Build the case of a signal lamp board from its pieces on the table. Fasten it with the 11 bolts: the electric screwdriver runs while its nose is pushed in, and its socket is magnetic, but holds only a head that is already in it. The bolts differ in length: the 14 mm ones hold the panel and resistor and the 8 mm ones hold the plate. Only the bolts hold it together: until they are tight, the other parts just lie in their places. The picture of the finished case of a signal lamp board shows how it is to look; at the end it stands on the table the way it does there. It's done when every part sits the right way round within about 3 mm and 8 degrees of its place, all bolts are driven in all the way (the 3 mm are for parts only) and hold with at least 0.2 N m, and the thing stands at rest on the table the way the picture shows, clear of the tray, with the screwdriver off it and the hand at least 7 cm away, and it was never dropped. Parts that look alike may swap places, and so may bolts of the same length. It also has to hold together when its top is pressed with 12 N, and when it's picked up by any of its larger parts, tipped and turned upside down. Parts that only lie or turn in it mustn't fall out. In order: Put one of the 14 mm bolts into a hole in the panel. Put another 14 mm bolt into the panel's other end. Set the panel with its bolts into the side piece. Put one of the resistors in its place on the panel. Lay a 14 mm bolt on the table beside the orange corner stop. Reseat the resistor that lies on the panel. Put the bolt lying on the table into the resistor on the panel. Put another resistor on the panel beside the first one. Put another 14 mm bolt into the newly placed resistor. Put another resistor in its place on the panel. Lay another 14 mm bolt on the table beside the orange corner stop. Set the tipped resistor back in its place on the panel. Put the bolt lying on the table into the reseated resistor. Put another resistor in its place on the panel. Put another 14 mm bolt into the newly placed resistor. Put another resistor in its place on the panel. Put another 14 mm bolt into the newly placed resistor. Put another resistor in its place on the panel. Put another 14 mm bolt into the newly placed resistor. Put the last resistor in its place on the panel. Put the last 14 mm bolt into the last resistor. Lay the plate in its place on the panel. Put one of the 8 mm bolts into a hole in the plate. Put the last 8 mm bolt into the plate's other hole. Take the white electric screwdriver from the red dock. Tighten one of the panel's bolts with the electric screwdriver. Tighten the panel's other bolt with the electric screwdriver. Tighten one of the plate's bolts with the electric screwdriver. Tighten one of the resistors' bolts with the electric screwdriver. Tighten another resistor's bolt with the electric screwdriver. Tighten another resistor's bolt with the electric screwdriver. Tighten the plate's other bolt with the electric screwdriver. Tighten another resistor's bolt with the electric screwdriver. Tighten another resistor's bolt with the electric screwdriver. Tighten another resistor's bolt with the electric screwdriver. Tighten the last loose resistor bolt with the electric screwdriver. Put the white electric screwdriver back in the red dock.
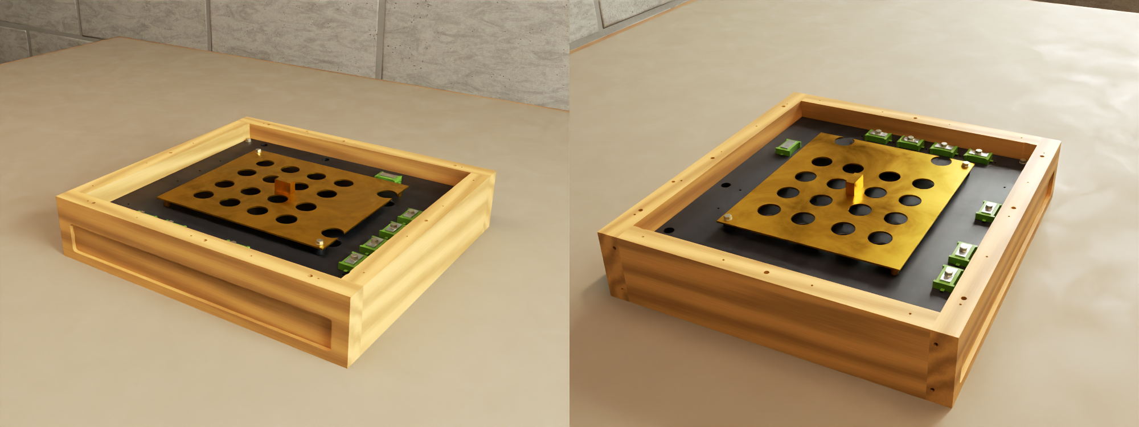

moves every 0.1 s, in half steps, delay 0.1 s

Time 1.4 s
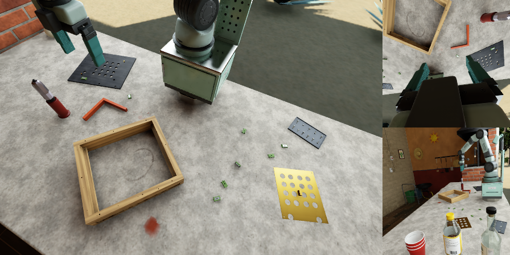C557 R435577351499600500410499544094e490478396

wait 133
R507500498500498500500
R520498497500496500500
R538498492500492500500
R558500489500488500500
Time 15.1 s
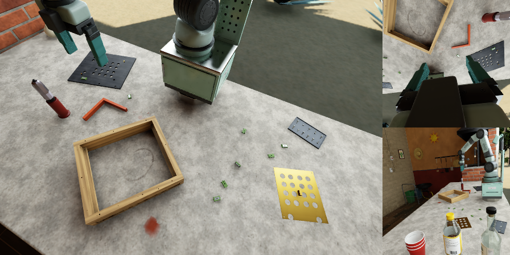C557 R438577351499600500409499542094e491478397

R579500487500484500500
R593502490500480500500
R602502490500476500500
R606504491500474500500
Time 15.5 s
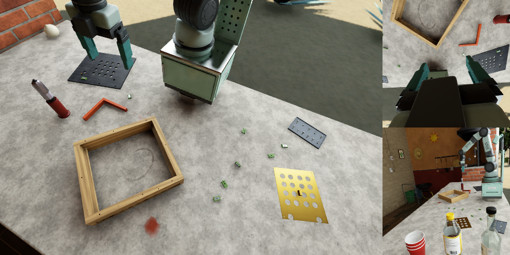C557 R456577348499600500404499529094e499476401

R606504491500476500500
R605506493500476497500
R605506495500474497500
R605508495501474499500
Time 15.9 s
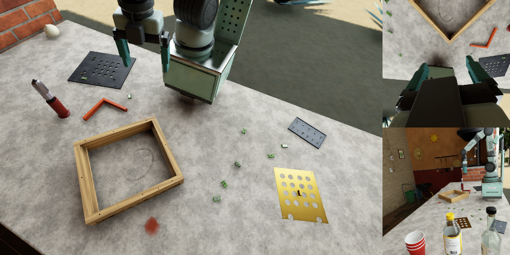C557 R479578346499600500401499510094e508475407

R603510497500474500500
R603510497499472499500
R605512495500472497500
R609514497501472499500
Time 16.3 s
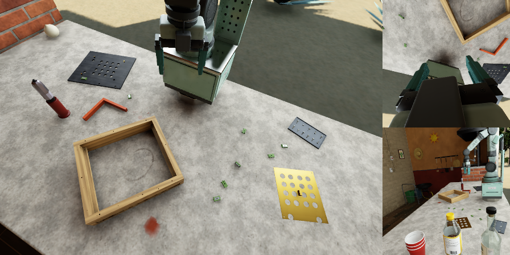C557 R503580345499600500401499489094e513475412

R605514498500474500500
R606516497499472499500
R602518495500474497500
R605518495501474499500
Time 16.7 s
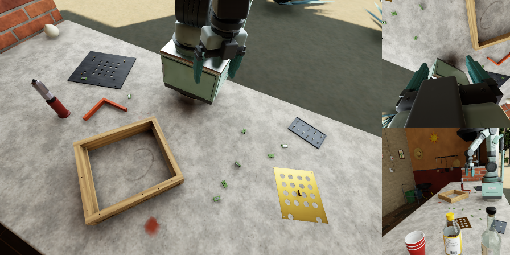C557 R526584345499600500405499469094e514475409

R603518497501474499500
R605520498500474497500
R606524500499474499500
R602524501499474499500
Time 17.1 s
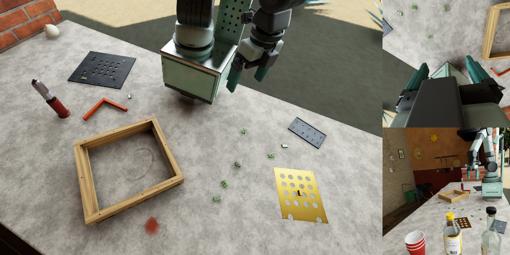C557 R549588345499600500413499451094e513476397

R605524504500476497500
R603526502500478500500
R603528502500478500500
R602530507501478499500
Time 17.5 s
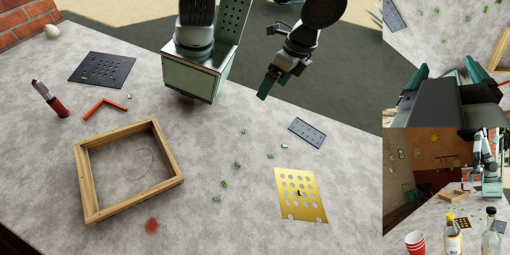C557 R572594345499600500424499436094e518481380

R602532510500478497500
R599532510499478499500
R599536512499480499500
R595538514500482500500
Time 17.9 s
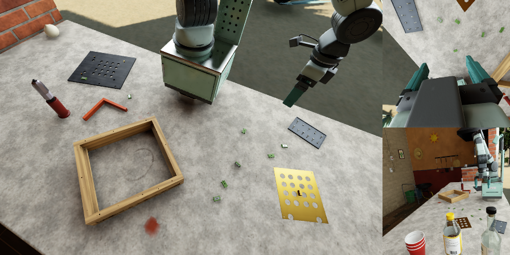C557 R594601347500600500435500424094e532490367

R595542517500482500500
R592546520499482499500
R591550521500482497500
R587556520500484497500e570566482
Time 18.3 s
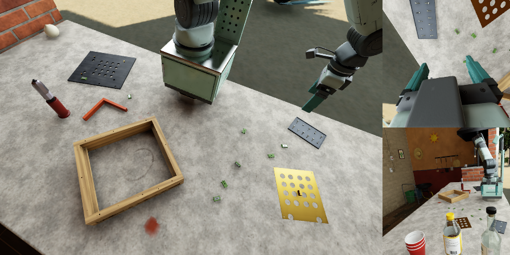C557 R615611352500600500447500415094e549501361

R581564520499486499500
R574572521500486500500
R558574517500490500500
R543572513499492499500
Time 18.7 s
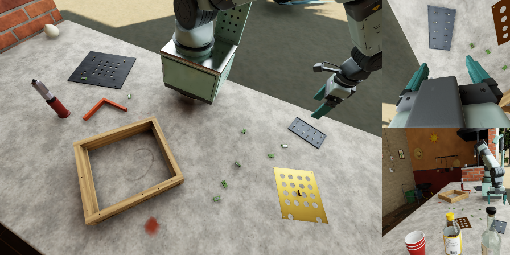C557 R632625356499600500456500410094e565517358

R528562508
R514544505
R506524503501498499500
R504512501
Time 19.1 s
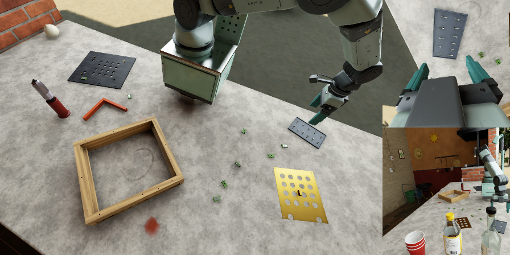C557 R638637358500600500459500409094e573528359

hold
hold
hold
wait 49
R501500499500498500496
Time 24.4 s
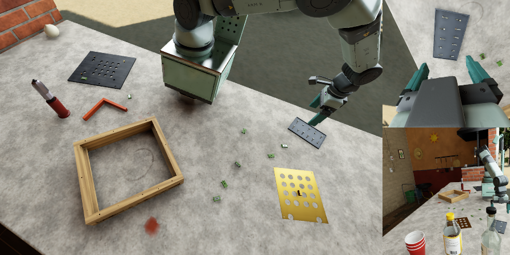C557 R638638358500600500459500409094e574529358

R506492497503488497500
R510486496507474493475
R517486494511460488500
R524492493512450484470
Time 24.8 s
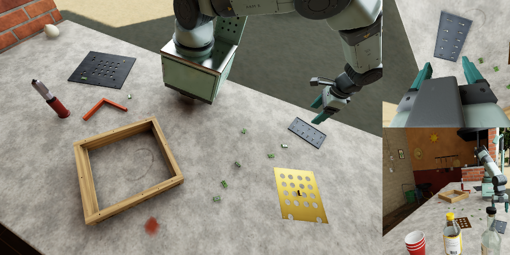C557 R640636357504600504472505404069e572529356

R525498491512448481500
R525500491512446479477
R525504491509446476500
R524510490508446474479
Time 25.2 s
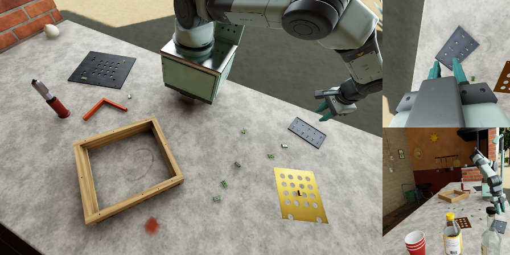C557 R645635355514598516513514402028e567536347

R524514490507446473500e475566459
R525518491507448473500
R525526491504448470500
R522534491502450469500
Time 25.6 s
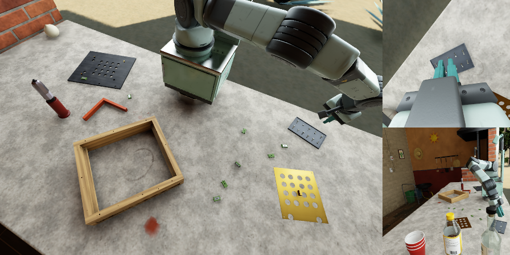C557 R650639353524593529554512416011e562550339

R518546493502458472500
R515552495502470477500
R510542496500484486500
R504528499500492494500
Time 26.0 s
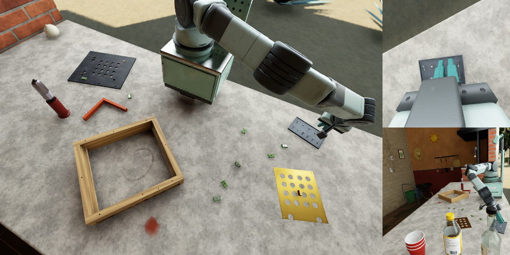C557 R654649352532587538576501435011e560566336

R503516500
R501508499
hold
hold
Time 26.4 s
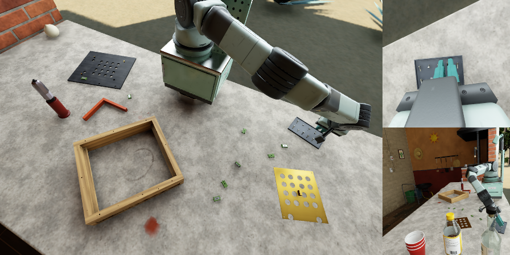C557 R655652351532587539577500437011e561570336

R499500501499500499500
hold
hold
hold
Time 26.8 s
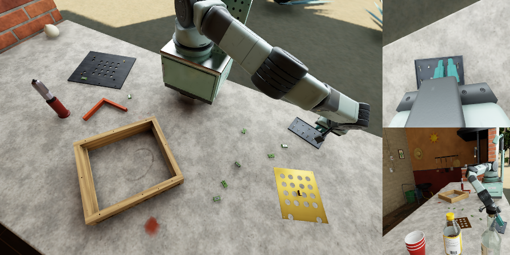C557 R654652352532587538577499437011e560570336

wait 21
R500502500507500496500
R500506500511500491500
R500508500514500488500
R501506501514500488500
R499506499514502488500
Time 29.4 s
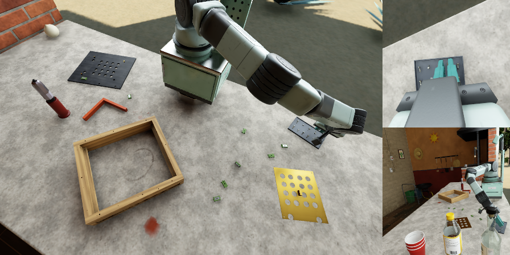C557 R654653352537582544577499437011e558575334

R500506500515502487500
R500506500515500487500
R500506500514500488500
R499506499514500488500
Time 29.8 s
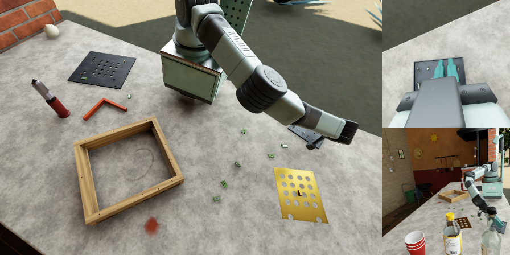C557 R654654351544573552577499436011e553583333

R499506499513500490500
R500504500510500493500
R500506500506502494500
R500504500504502496500
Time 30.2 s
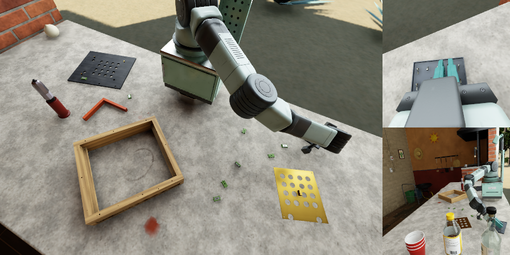C557 R654656351549564558577499436011e551590333

R500506500
hold
R500504500
R499506501
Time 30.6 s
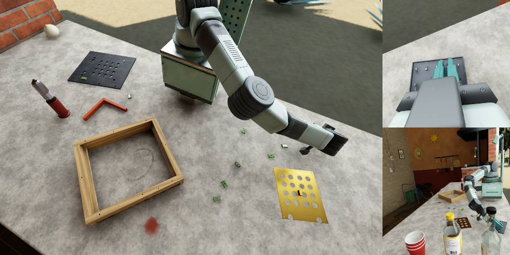C557 R654657351551562559576499435011e550592334

R499506501
R500504500
R500504500501500499500
R500506500
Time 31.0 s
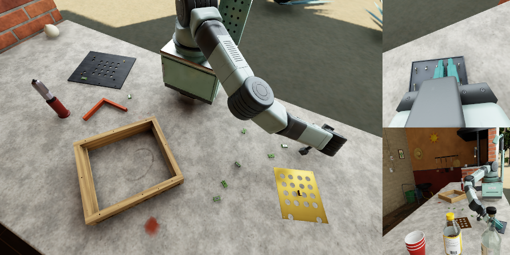C557 R654658351551562559576499435011e550592334

R500506500
R500506500
R500500500
hold
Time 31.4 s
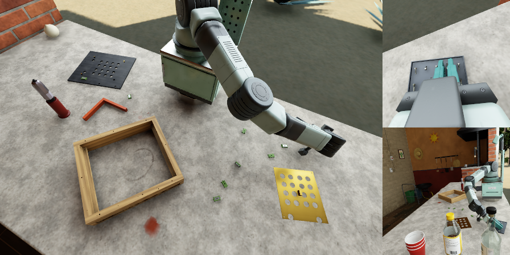C557 R654658351552561560576499435011e550593334

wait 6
R500502500500500500489
hold
hold
hold
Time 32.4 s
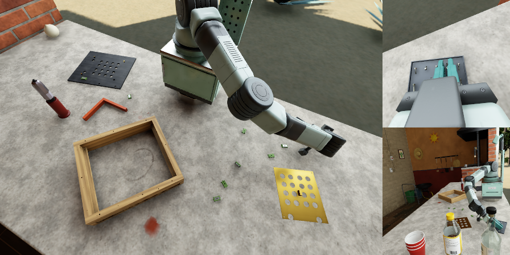C557 R654658351552562560576499435010e550593334

hold
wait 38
R499496501
R497482500
R489466492500504503500
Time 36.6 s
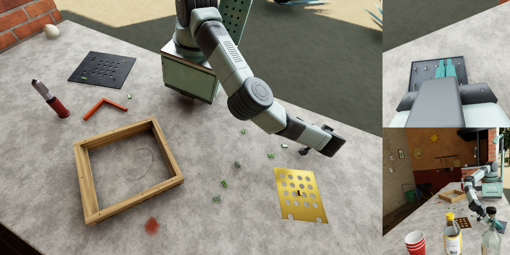C557 R654658351551562560576499435006e550593334

R469458481502514507500
R443456470506524511500
R420466465509532514500
R406474462509538517500
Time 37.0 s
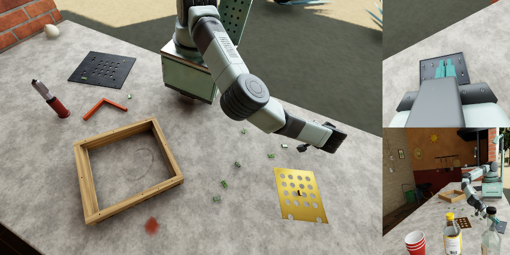C557 R647649347554563555569504428006e540584327

R400480465509540517500
R400484468510540515500
R396488466513542515500
R398490471513542515500
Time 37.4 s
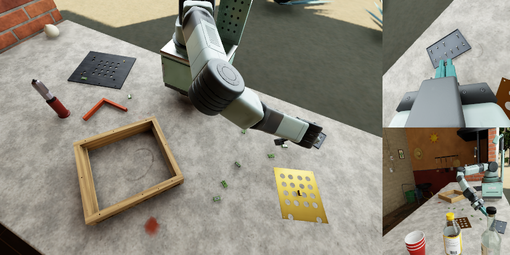C557 R626645340562567542543516411006e517569321

R398490476513542515500
R395492479513544515500
R394492481514544514500
R397492486514542511500
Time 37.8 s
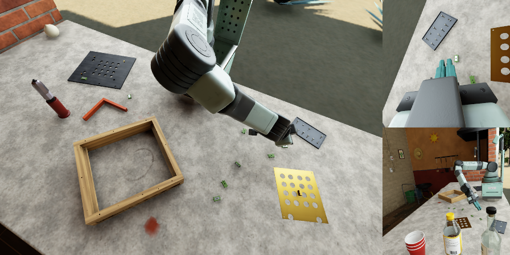C557 R602642334566570527508528404006e499552322

R392494488514544511500
R394494489514544511500
R394494492514544511500
R394496498516544510500
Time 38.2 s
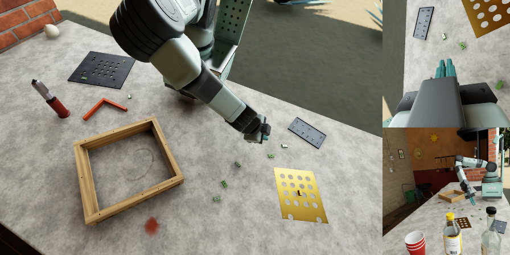C557 R579641331566574512474538411006e483539329

R391496500517546508500
R394494503517546508500
R391494506517546508500
R391498509516546507500
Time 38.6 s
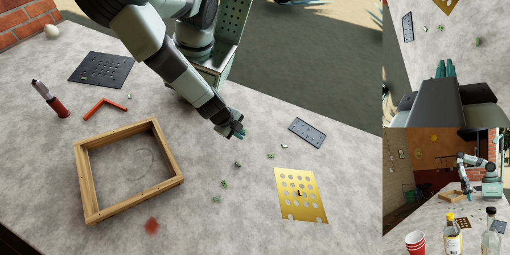C557 R555639331563577498443545432006e468530339

R393498510516546504500
R391498515516546504500
R390498519516548504500
R396500522517546503500
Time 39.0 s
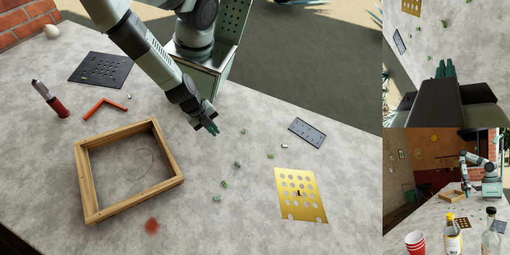C557 R531639334558581486422549462006e452525355

R397500526517546503500
R396498530517548503500
R393500533516550501500
R395502537516548501500
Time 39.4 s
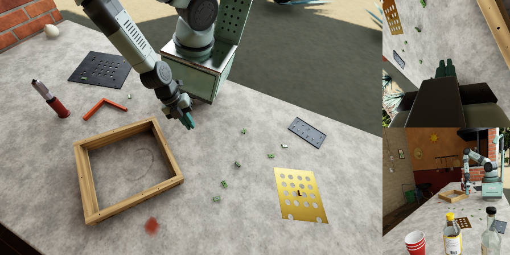C557 R507638339549584477414550499006e441520374

R396502539516548501500
R399500539516546498500
R399500541514546497500
R400500546514548497500
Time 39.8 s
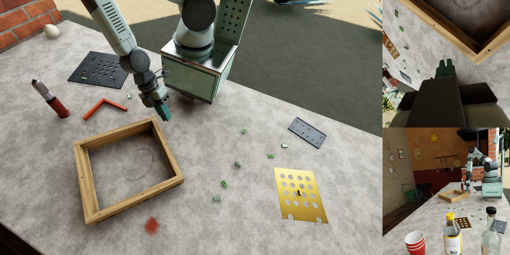C557 R484639348540587470421549536006e435516395

R399500550516550498500
R403502551514550497500
R403502554513550498500
R408502555513548496500
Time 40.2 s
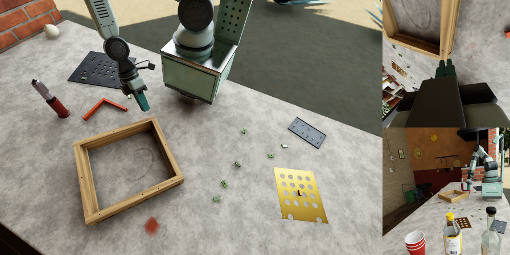C557 R462639359530589467442545568006e435513413

R405504561513550496500
R409504562513548496500
R409502565513550496500
R412502568511550494500
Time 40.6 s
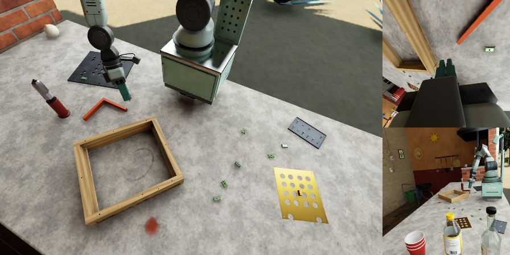C557 R441639372521592466473539588006e437511425

R415502571511548494500
R416504572511548494500
R419504575511550494500
R424504576510550496500
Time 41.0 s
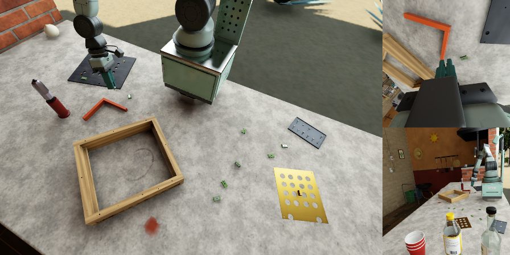C557 R422640388512594467510532594006e439511431

R424504579508550494500
R425506581510550493500
R428508583510550493500
R431508583508550494500e489520514
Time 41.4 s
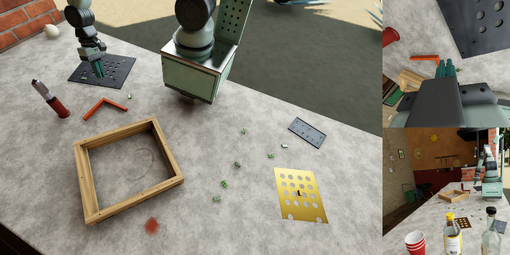C557 R405641406505595471547524585006e439513434

R434510589508550494500
R436510589507550493500
R441508587507550493500
R442508592507550493500
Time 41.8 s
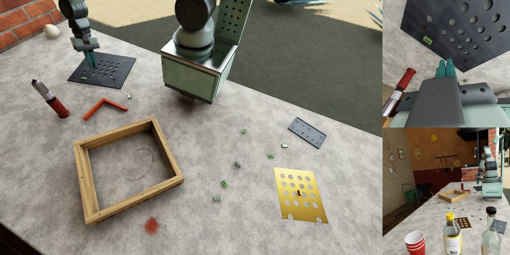C557 R391643425500597475577516562006e436518437

R446510593507548493500
R449510598507550493500
R451512600507550493500
R455514598506548494500
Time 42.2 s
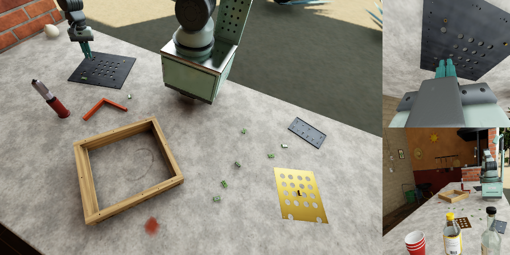C557 R379645446498598481595508529006e431526439

R461516598506548494500
R466518595506546494500
R470524585506540494500
R477526567504530496500
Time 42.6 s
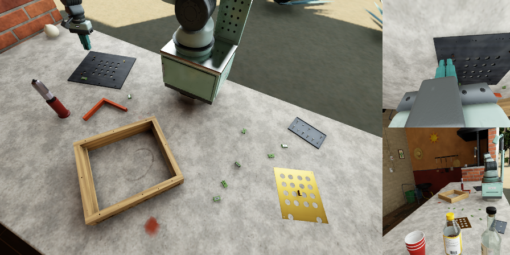C557 R370648468497599485600502493006e428540444

R487522545501520499500
R492514526500512500500
R496508513501506499500
R499504507
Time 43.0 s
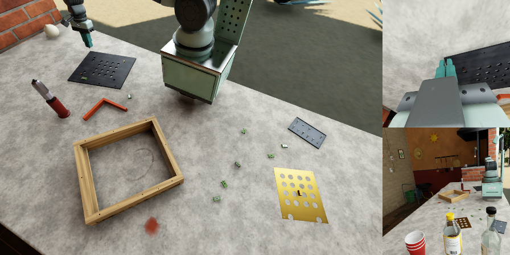C557 R367653478497599487597500476006e427551448

hold
hold
hold
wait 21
R500504497
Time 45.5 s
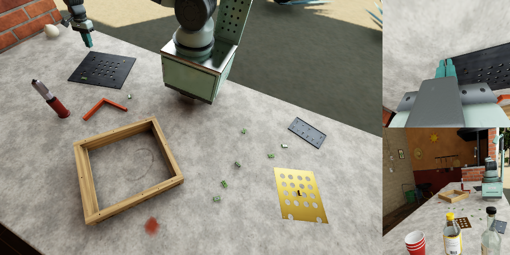C557 R366653479497599488597500475006e426552448

R500506494
R501508493
R501508493
R500508494
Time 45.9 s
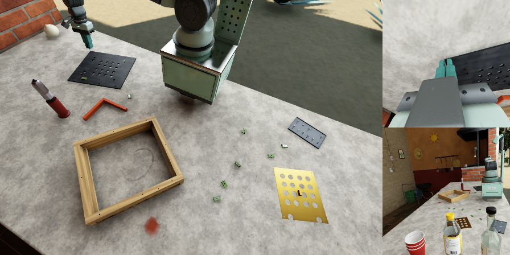C557 R367655478497599488597500475006e426552448

R500506494
R500508497
R500508497
R500506500
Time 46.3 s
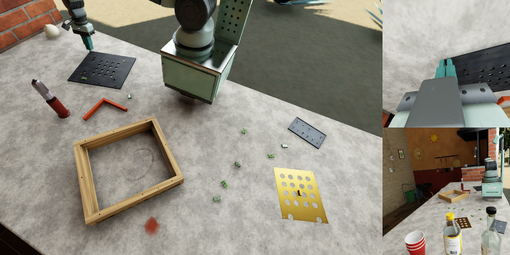C557 R367656477497599488597500475006e426553447

R500504500
R500504500
hold
R500504497
hold
